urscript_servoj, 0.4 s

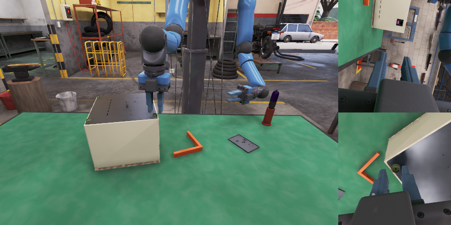R joints 32 37 62 0 -99 0, 561 -518 227, 0 0 -100, -54 -84 0, 26. L joints -7 5 51 94 -84 -34, 388 -49 138, 0 -100 -1, -1 -1 100, 28. Torso joints 802. Base. Camera 1082 -666 492, -83 32 -46, 35 94 1
servoj([0.5629, 0.6484, 1.0742, 0.0006, -1.7208, 0.0025]) # right
rq_move(185) # right
servoj([-0.1284, 0.0853, 0.8954, 1.6430, -1.4649, -0.5946]) # left
rq_move(180) # left
set_torso([0.802])
set_base([0.000, 0.000, 0.0000])

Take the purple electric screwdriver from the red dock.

servoj([0.4752, 0.5358, 1.3235, 0.0005, -1.8562, 0.0485]) # right
rq_move(113) # right
servoj([-0.1281, 0.0858, 0.8942, 1.6435, -1.4656, -0.5959]) # left
set_base([0.000, 0.000, -0.0002])
